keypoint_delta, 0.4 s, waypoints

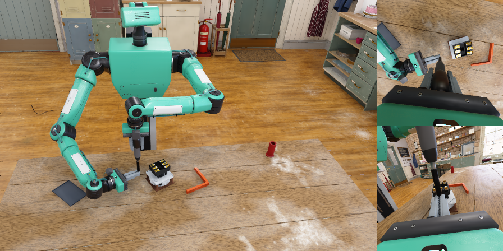R -194 1041 1042, 81 8 58, 58 0 -81, 3. L -187 881 1048, 0 100 0, 99 0 17, 34. Base. Camera 1166, 3 58 81, 100 -5 0

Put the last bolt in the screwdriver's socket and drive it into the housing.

R500501500460500555540500443 L500499500491500499510500502 B500500500
